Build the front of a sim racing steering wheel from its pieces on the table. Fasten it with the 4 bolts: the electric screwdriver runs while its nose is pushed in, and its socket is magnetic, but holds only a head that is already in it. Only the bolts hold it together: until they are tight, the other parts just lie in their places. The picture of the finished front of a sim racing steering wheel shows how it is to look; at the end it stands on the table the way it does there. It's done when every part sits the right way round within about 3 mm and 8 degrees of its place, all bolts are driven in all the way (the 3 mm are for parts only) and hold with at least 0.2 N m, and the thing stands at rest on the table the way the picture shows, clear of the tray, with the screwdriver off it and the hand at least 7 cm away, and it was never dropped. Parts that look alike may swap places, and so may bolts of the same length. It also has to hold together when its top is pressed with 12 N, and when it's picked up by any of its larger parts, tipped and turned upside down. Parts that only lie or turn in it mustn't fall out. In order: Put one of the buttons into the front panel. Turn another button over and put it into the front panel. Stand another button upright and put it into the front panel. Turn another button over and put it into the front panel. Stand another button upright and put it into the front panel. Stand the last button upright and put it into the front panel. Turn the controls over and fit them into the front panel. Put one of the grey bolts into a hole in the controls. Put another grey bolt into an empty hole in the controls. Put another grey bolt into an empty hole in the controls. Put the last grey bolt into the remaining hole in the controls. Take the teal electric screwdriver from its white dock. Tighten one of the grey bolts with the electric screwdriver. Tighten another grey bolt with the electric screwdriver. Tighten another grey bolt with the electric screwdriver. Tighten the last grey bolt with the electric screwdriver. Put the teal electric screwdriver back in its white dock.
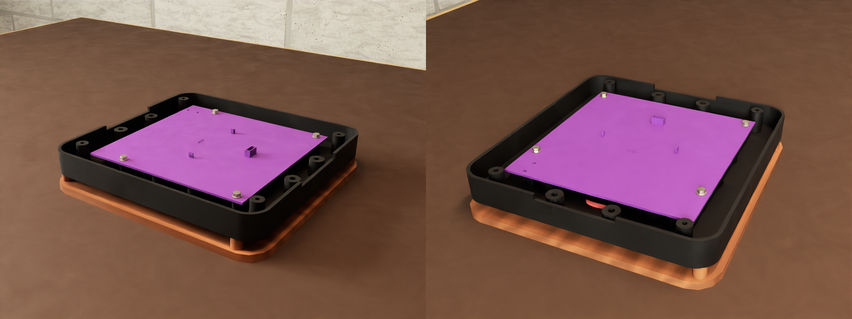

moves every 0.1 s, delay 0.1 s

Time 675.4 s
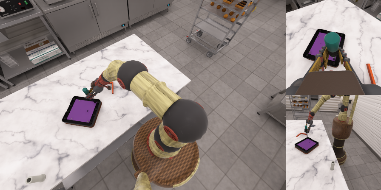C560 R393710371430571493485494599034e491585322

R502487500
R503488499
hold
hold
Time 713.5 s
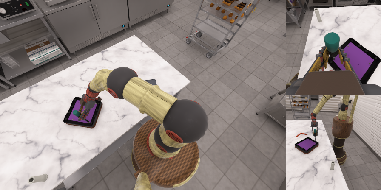C560 R387712328443571459438495578034e484584314

R501491499
R497483495
R493475488500499500500
R486470477500498500500
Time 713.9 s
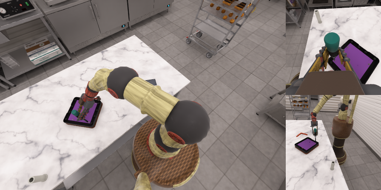C560 R386708327443571459438494578034e485583313

R480468467500497500500
R475470459
R473472455499497500500
R472475454499497501500
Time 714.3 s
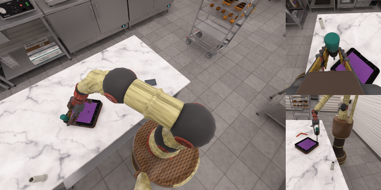C560 R377697313445572458436495576034e484576306

R472476455499497501500
R472478454499498501500
R472479452500498501500
R472482451500497501500
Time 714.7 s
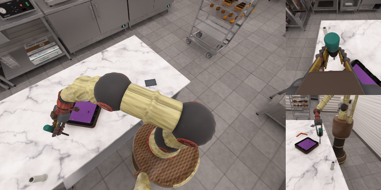C560 R367689297446572456433495574034e481573299

R471483452
R469486452499498500500
R468487450499497500500
R468489449
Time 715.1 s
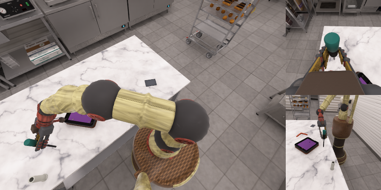C560 R353683275448572454430495572034e475572292

R468491449500498502500
R470493450500498502500
R471494452500497501500
R472499452499497501500
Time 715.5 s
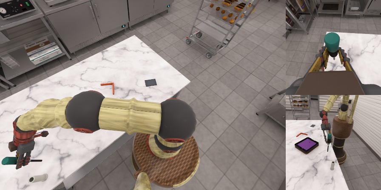C560 R340681255449572452428495569034e466574285

R471504453499498501500
R475513459499498501500
R480516468
R489516480
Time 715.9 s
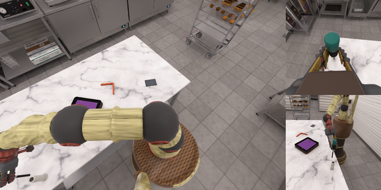C560 R329685237451572450425495566034e455581278

R495510490
R500504498500500501500
hold
hold
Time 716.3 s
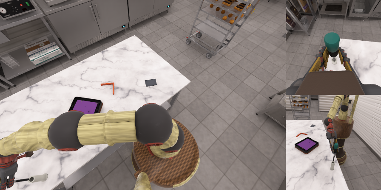C560 R327690233451571450425495566034e452586276

R501497501
hold
hold
hold
hold
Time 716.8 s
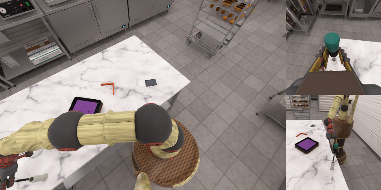C560 R326690233451571450425495566034e451586276

hold
R502498500
R502500499
R502503499
R502510498
R503518498
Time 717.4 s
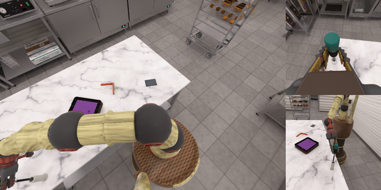C560 R326691232451571450425495566034e451587276

R503526498
R504531499
R504535501
R504537501
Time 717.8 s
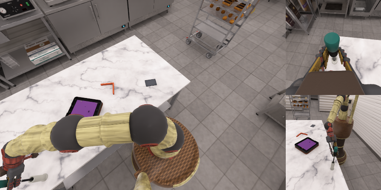C560 R326701232451571450425495566034e449593275

R502534501
R502528500
R502520499
R502512499
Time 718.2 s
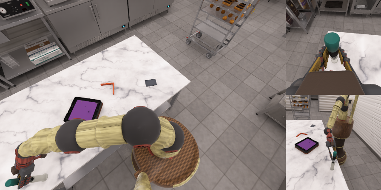C560 R327716232451571450425495566034e446603275

R502509500
R502507500
R502505501
R502502501
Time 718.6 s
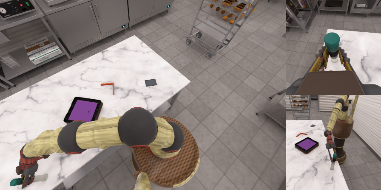C560 R327722232451571450425495566034e445608275

R502500501
hold
hold
hold
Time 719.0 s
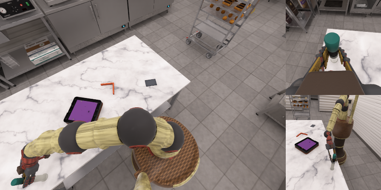C560 R327723232451571450425495566034e445609275

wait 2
R502499500500500500526
hold
R503498500
R503497500
hold
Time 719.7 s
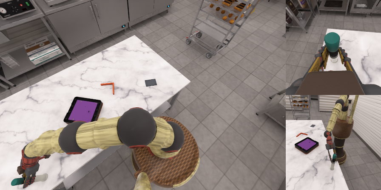C560 R327723232451571450425495566042e445609275

hold
hold
hold
R502497500
R504495502
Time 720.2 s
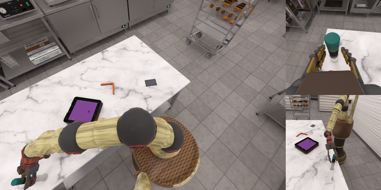C560 R327723232451571450425495566060e445609275

R506491506
R510485510
R513478513
R516474516
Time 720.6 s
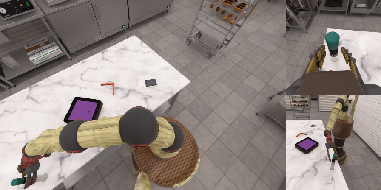C560 R329721234451571450425495566060e447606276

R516475516
R513480512
R509486508
R505493504
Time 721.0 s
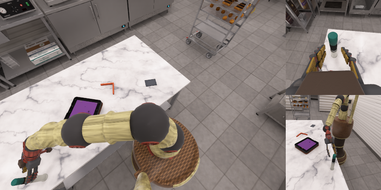C560 R333712240450571450425495566060e451598279

hold
hold
hold
hold
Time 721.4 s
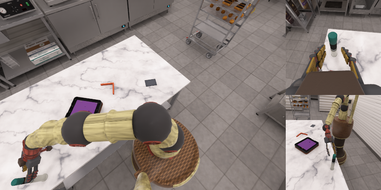C560 R334711241451571450425495566060e452597279

hold
hold
hold
hold
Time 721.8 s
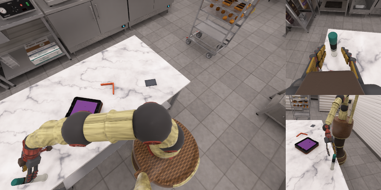C560 R334710241451571450425495566060e452596279

hold
hold
hold
hold
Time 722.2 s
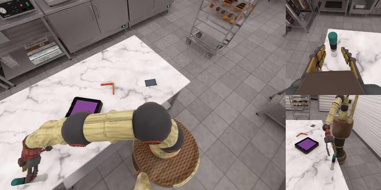C560 R334710241451571450425495566060e452596279

done
